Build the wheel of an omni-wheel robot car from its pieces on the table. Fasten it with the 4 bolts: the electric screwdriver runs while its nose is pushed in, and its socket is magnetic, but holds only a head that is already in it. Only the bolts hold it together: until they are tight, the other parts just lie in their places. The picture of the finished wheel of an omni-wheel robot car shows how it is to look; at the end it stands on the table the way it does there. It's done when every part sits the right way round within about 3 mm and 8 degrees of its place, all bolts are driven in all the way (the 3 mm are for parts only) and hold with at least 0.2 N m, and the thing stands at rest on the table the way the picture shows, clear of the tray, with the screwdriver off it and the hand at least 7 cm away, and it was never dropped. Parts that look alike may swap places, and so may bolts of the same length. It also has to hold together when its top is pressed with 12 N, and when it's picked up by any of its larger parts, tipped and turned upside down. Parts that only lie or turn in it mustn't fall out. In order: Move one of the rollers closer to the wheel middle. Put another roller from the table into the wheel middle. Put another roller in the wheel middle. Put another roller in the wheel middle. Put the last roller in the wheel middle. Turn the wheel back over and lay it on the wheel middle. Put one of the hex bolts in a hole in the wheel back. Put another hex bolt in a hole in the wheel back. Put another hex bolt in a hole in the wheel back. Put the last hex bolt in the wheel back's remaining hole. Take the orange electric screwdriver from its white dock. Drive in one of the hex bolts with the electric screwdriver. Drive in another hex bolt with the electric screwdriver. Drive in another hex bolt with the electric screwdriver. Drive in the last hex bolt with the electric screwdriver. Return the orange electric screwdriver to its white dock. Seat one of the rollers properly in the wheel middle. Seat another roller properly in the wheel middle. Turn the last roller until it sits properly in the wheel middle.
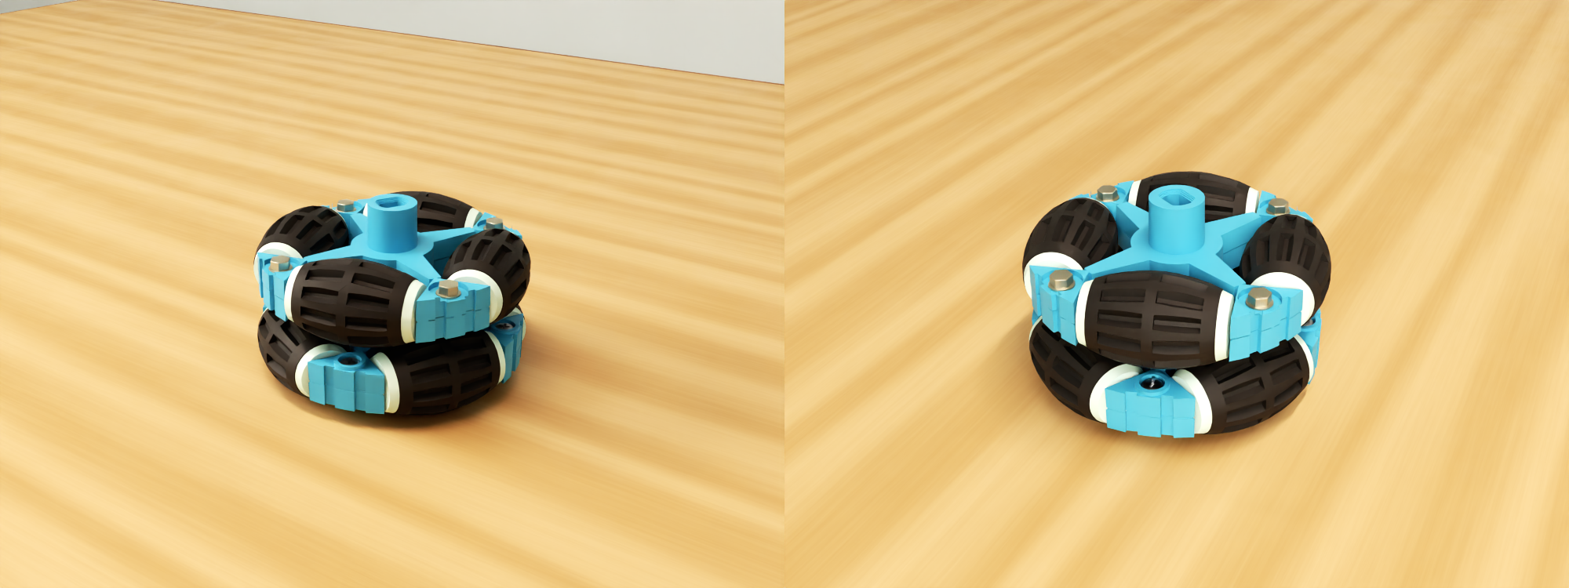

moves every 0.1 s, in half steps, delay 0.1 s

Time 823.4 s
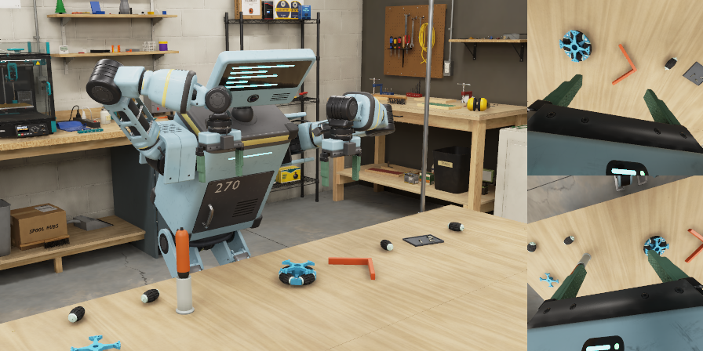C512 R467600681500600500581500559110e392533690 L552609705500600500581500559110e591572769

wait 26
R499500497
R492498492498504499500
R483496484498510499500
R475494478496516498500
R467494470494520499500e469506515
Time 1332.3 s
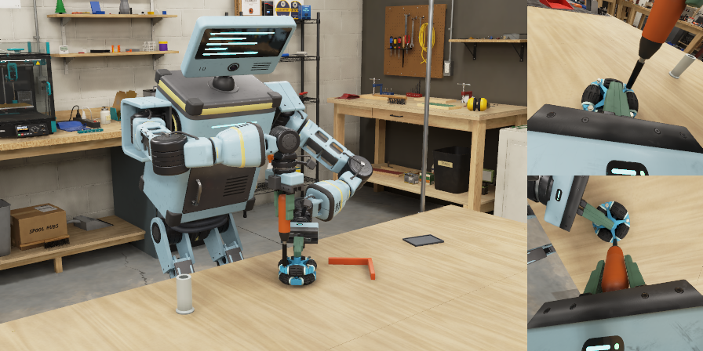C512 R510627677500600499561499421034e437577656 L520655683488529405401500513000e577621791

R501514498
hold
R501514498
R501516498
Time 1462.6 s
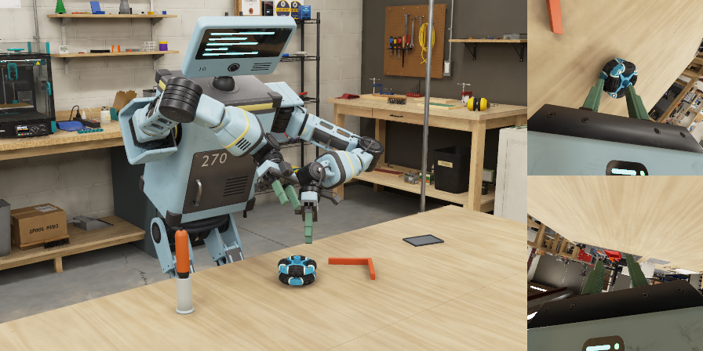C512 R513611659532557424569541560039e444543664 L529653703491575435490434425040e587606795

R450432459 L472528483
R455438463 L484520491
R462446468 L493510497
R467456475
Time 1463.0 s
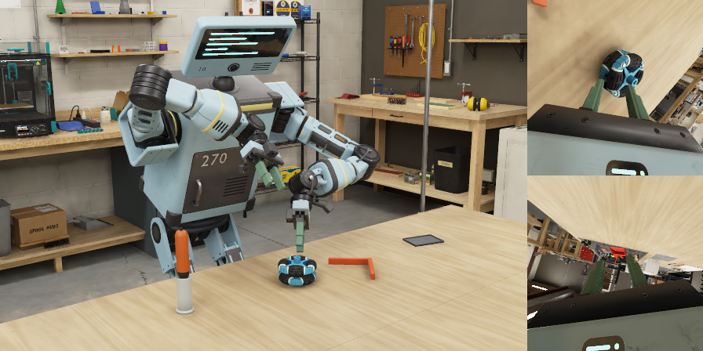C512 R503597651532557424569541560039e425535662 L523658700491576435490435425040e583611789

R474466480
R485476485
R494490493
hold
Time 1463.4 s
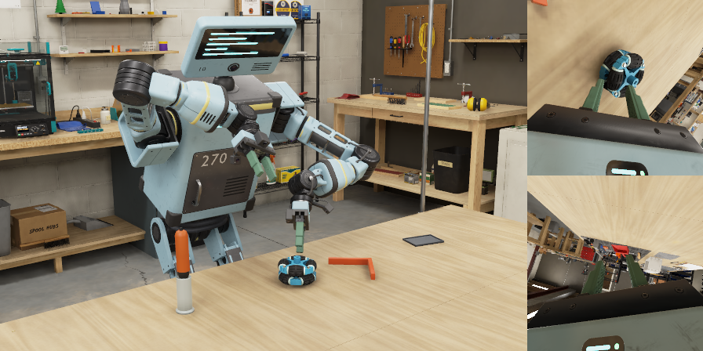C512 R498590647532557424569541560039e415532662 L523658700491576435490434425040e582611788

hold
hold
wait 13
L500506496
L499512488500502500500e498498490
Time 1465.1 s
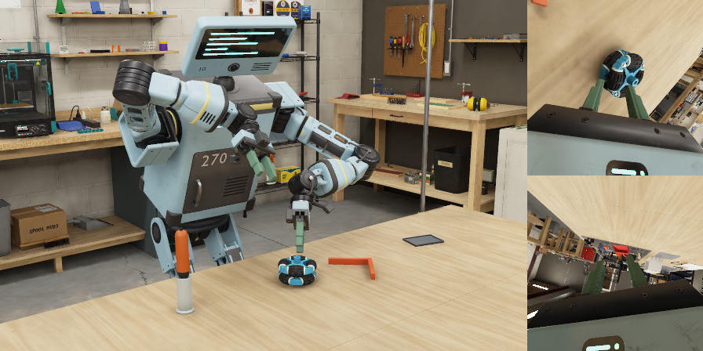C512 R498590647531557424569541559039e415532662 L523658700491576435490434425040e582611789

L496516485
L496518483
L498520486
L500518485
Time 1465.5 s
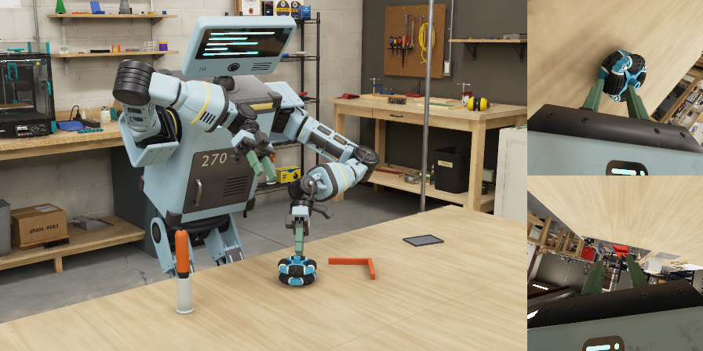C512 R498590647531557424569541559039e415532662 L523662696490576435490435425040e581612786

L499514487
L498510490
L498506495
hold
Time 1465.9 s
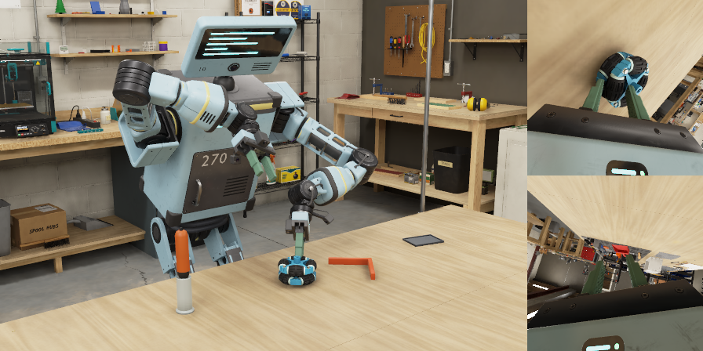C512 R498590647531557424569541559039e415532662 L522665694490576435490434425040e580614784

hold
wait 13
L500500500496500500500
L500500500486502502500
L500500500484502502500
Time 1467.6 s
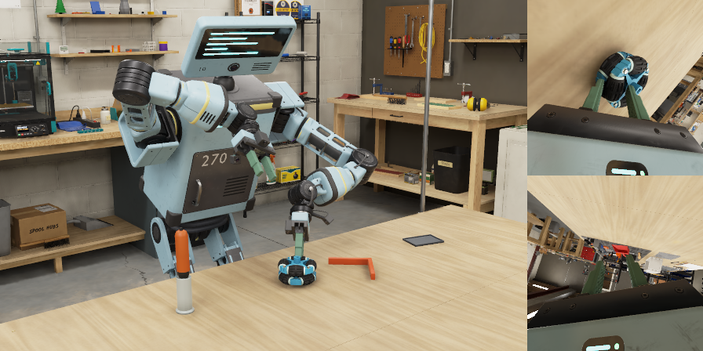C512 R498590647531557424569541559039e415532662 L522665694490575434490433426040e580614785

L502500501491500500500
L500500500
hold
L500500500500500500460
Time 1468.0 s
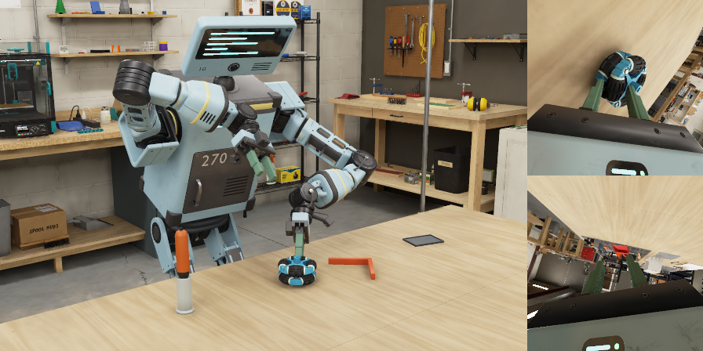C512 R498590647531557424569541559039e415532662 L522665694489569429490428431040e579616788

hold
hold
hold
hold
L501500498512500499500
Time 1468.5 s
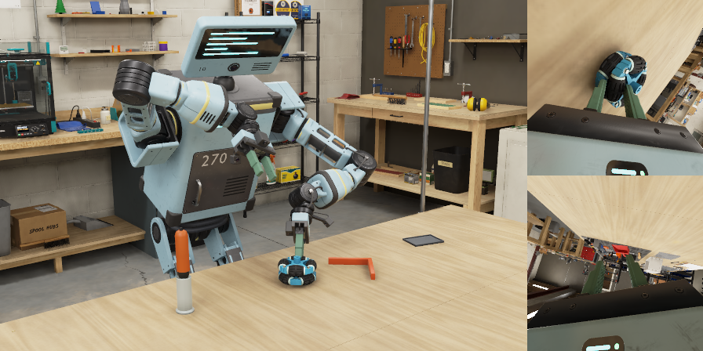C512 R498590647531557424569541559039e415532662 L522665694489570429490428431032e579616788

L501500498526498496500
L501500498533498495500
L500500500533500495500
L500500500521500496500
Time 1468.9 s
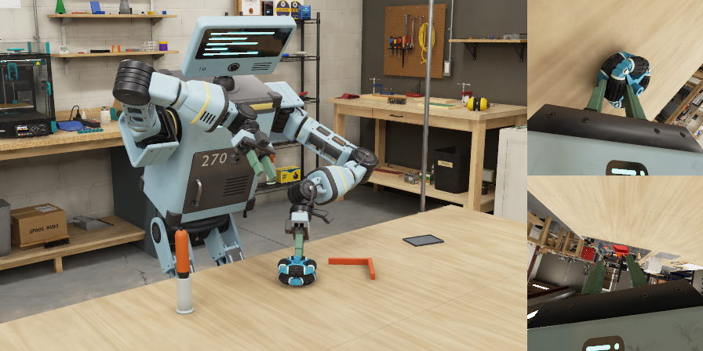C512 R498590647531557424569541559039e415532662 L522665694491580441489440421032e579612781

hold
hold
L500500500500500500515
L500500500500500500507
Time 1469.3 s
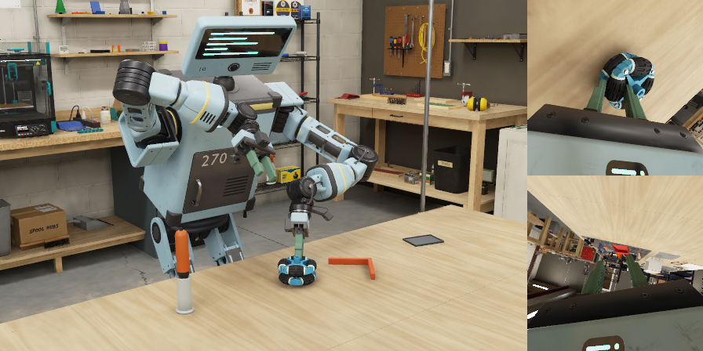C512 R498590647531557424569541559039e415532662 L522665694492585449488448415032e579610777

hold
hold
hold
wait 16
L501500498488500501500
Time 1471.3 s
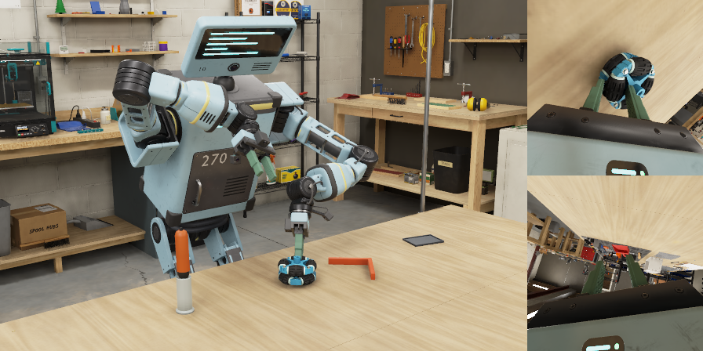C512 R498590647531557424569541559039e415532662 L522665694492585449488448415039e579610777

L501500498474500504500
L499500502467500505500
L499500502470500504500
L500500500481500503500
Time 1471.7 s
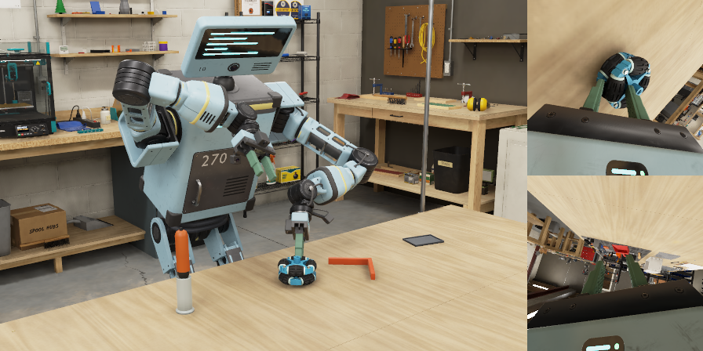C512 R498590647531557424569541559039e415532662 L522665694490576436489435425039e579614784

hold
L500500500
hold
L500500500500500500461
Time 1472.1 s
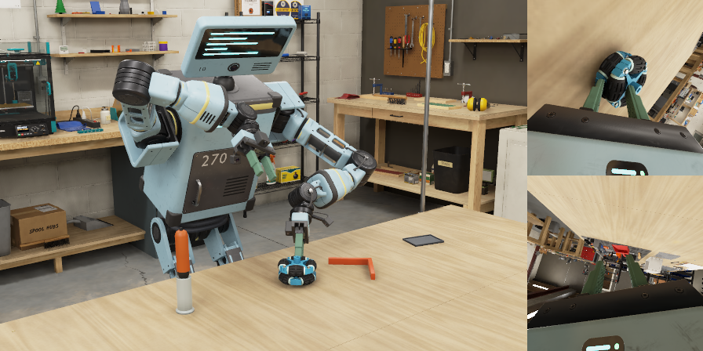C512 R498590647531557424569541559039e415532662 L522665694489570430490429430039e579616788

hold
hold
hold
L500500500507500499500
